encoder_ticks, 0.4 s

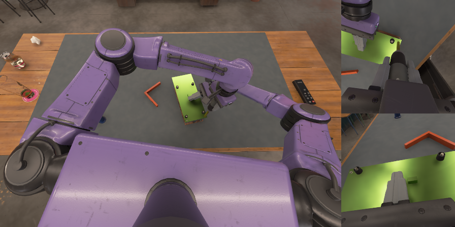R joints 64 37 83 74 125 73 -128, 462 -57 88, -33 81 -48, 92 38 0, 0. L joints 95 -6 82 86 -54 -99 63, 369 -147 227, 0 0 -100, -86 -50 0, 33. Torso joints 802. Base. Camera 104 8 732, 36 5 -93, 14 -99 0
2779,2473,2991,2885,3474,2878,596,0,3129,1975,2984,3032,1431,925,2763,33,802,0,0,2048

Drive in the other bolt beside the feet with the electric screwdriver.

2779,2470,2989,2880,3471,2877,596,0,3125,1971,2981,3026,1432,925,2760,23,801,0,0,2048
